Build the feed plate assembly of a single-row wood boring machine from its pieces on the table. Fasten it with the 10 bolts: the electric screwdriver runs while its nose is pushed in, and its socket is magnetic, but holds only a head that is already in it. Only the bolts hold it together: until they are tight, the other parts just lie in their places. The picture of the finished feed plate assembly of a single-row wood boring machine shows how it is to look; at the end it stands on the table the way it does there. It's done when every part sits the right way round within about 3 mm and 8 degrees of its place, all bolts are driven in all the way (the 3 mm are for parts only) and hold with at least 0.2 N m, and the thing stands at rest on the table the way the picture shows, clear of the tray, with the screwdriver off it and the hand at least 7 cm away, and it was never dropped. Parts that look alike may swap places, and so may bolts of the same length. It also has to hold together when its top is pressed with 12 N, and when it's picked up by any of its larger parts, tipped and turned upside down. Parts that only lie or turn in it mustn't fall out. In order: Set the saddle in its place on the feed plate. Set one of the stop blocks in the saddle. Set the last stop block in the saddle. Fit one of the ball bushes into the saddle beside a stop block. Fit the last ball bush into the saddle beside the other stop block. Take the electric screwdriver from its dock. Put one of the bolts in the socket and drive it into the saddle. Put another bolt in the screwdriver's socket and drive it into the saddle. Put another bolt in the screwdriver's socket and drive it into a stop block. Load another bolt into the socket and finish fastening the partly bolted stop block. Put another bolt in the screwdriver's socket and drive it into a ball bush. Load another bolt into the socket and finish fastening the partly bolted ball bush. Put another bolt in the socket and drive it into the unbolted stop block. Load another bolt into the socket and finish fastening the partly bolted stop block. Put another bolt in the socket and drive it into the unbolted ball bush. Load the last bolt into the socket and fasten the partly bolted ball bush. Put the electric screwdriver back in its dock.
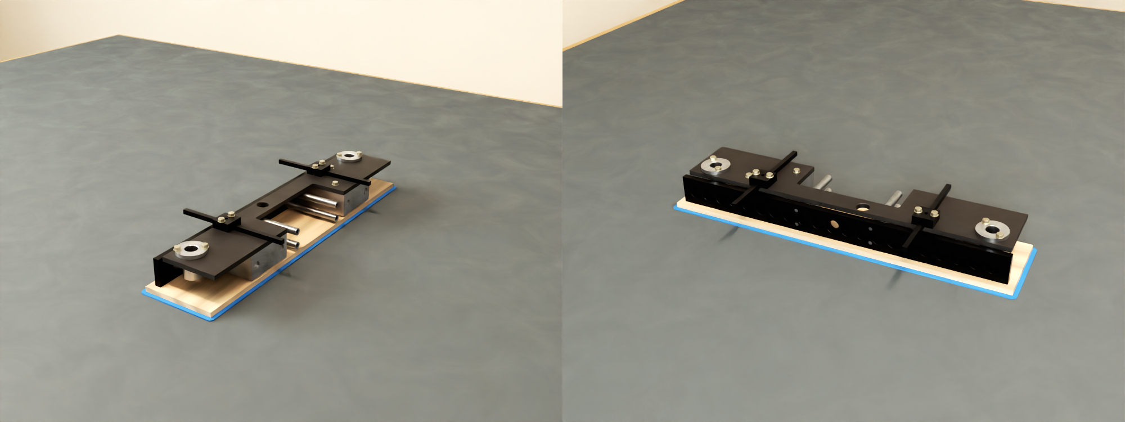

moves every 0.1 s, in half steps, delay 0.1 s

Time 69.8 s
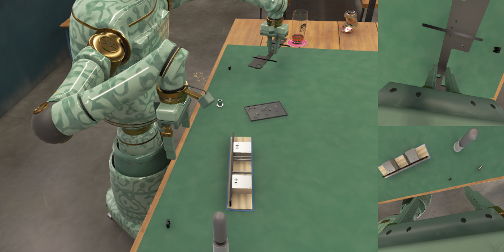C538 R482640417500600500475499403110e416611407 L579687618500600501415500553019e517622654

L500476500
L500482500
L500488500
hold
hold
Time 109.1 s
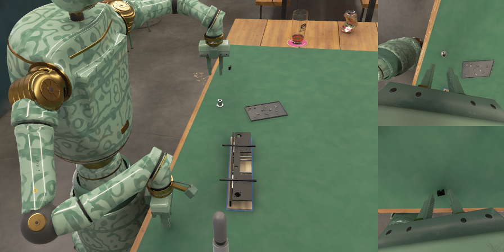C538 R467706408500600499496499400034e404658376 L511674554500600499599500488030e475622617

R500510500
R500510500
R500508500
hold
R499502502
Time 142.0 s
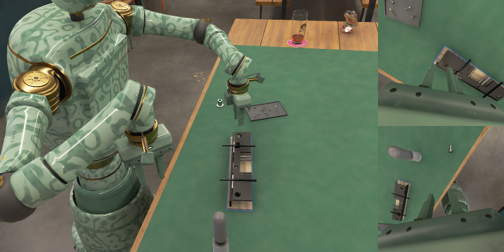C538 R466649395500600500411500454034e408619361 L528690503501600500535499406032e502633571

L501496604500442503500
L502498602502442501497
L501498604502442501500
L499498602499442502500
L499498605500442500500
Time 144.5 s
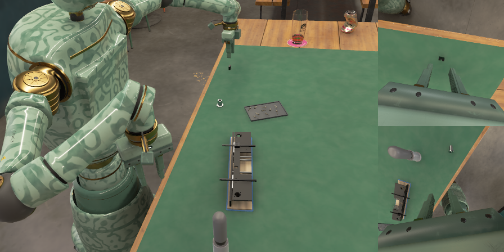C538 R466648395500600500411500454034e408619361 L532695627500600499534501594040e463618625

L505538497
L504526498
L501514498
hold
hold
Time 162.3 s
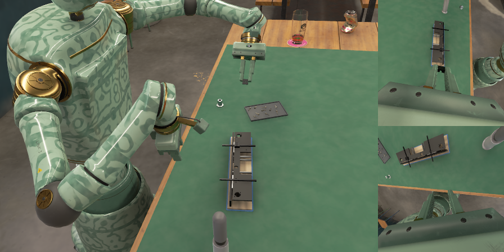C538 R483651424511593535508534406034e427640372 L533663514481571432404500527018e491620601

R533502563513434462500e540570558 L454504429
R533502563513436459500 L453506431
R533504563511440458500 L453506431
R534504566511440455500e534568585 L453506431e520496470
R534504566511442452500e527560584 L452506430
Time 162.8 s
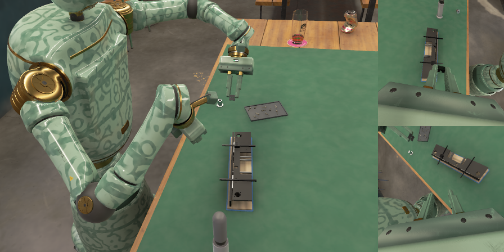C538 R493653442516582554571528436034e438658392 L520665494481571432404500527018e496620593

R533504563509448451500 L452506430
R528510557509456458500 L453504431
R521520550506470471500 L455506435
R516526547502484481500e500528554 L463506444
R513530541 L472504459
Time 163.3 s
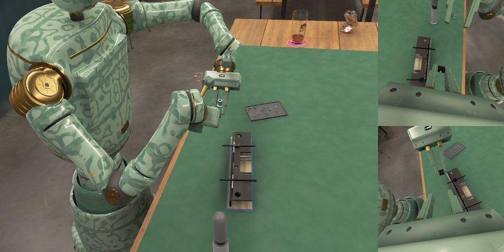C538 R502656458519571568596501472034e441669412 L507667475481571432404499527018e501620581

R509530530500498497500 L483500476
R505522522
R503510513 L498500499
hold
hold
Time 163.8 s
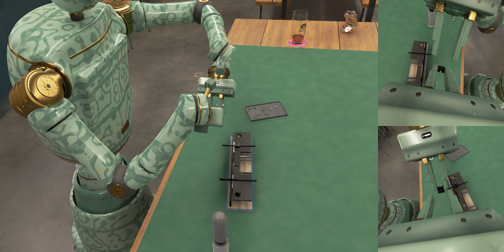C538 R504662465519570569597498474034e440672418 L504667471481571432404500527018e502620579

L499498502
hold
hold
hold
hold
R499500502
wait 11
R498500499500502500500
R498506499
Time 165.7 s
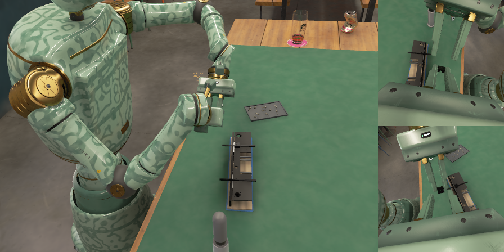C538 R504662464520570568596498474034e440673418 L504667471481571432404500527018e502620579

R497510500500504500500
R497508500
R498508499
R498510499
R499510504
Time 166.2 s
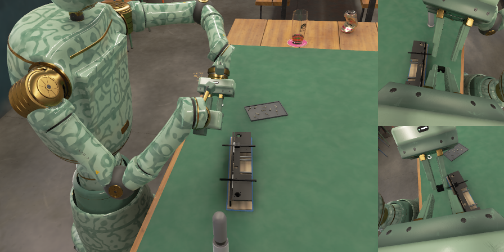C538 R503665464521570568596498472034e438674419 L504667471481571432404500527018e502620579

R501508508
R502506507
R502506507
R501506508
R500508510
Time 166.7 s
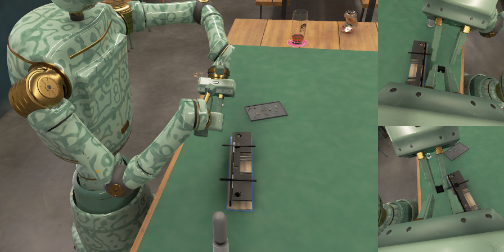C538 R504667466521570568596498472034e438675422 L504667471481571432404500527018e502620579

R501508508
R502506507
R501504506
R499504507
R501504506
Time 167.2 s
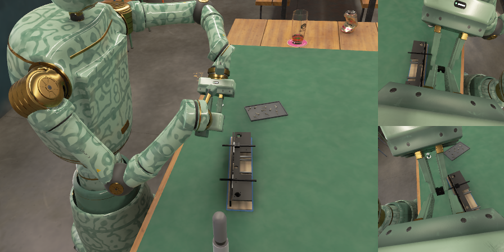C538 R504669468521570568596498472034e437676424 L504667471481571432404500527018e502620579

R502504504
hold
hold
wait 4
R498500499500500500466
hold
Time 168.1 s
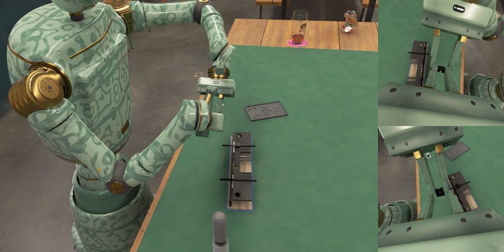C538 R505670469521570568596498472030e437677425 L504667471481571432404500527018e502620579

hold
R499498502
hold
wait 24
L498500499500500500516
hold
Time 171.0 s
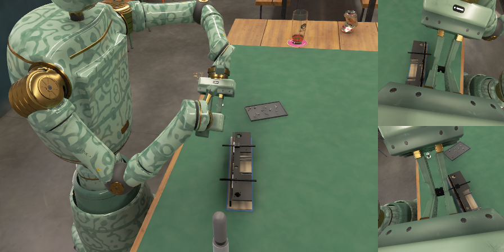C538 R505670469521570568596498472018e437677425 L504667471480571432404499527034e502620579

hold
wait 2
L502492507
L504484514
L505474525
L507464536
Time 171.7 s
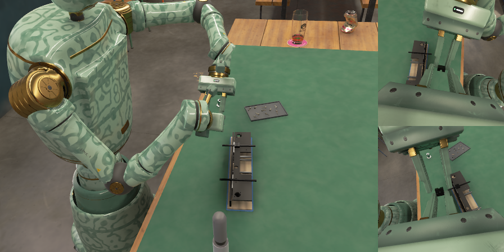C538 R505670469521570568596498472018e437677425 L505665473481571432404499527034e501618582

R502502494496506505500 L509466549504502498500
R507508488490514512500e510492490 L509474559508504494500
R512514479483526525500 L509490572514510489500
R515518469477540535500 L506508588520514485500
R517522460471548538500 L504520596525516482500
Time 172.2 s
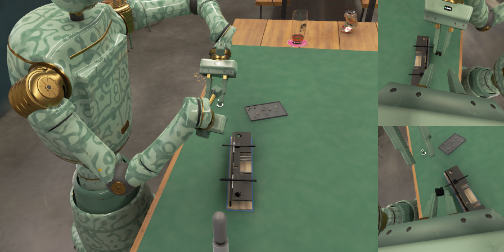C538 R507672465520579558590508457018e441672419 L508659489482577439405504532034e496613594

R519524458468554539500e540450458 L503524601528518482500
R519522458468556536500 L504526599528518482500
R520520457466558532500e542432455 L505526602530518483500
R521520455464562528500 L503526603531520484500
R520518454464562522500 L505524602531520484500
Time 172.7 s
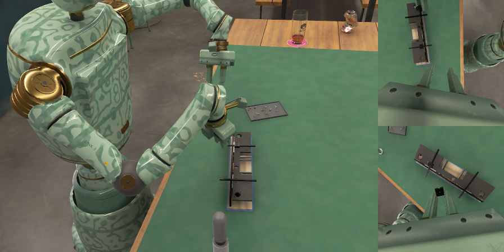C538 R512679453510597520550513414018e452656408 L509666517489592462413510548034e487610606

R519516458462562515500 L505524605531522484500
R519516458461562510500e538436498 L505524608531522487500
R516520464467552506500 L503524603530520488500
R511526470473540504500 L504522596529518490500
R504534485484524500500 L502516574525516492500
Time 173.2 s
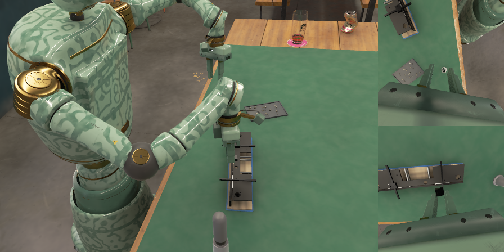C538 R516685442499599484498484401018e461643409 L511672545497599489425505566034e478610615

R501538496493510499500 L501508550517510495500
R500542500 L500504528510506498500
R500540500
R498532499
R500520500
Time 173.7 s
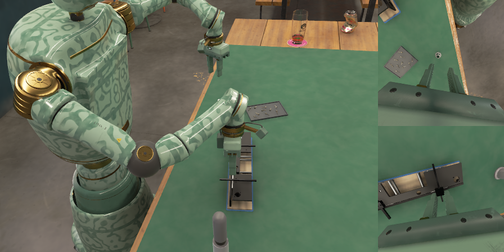C538 R517695441497598478490478403018e460648412 L511674554500600500430500572034e476611617

R499510502
hold
hold
hold
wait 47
R498502499
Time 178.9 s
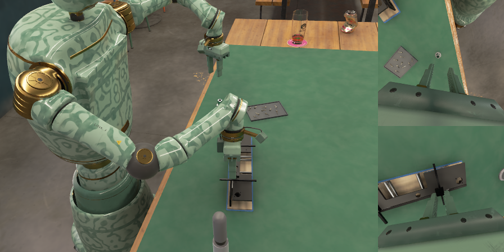C538 R517697441497598478490478403018e459649412 L511674554500600500430500572034e476611617

R497506497
R497508497
R498510499501502498500
R500510500
R499506502500500500500
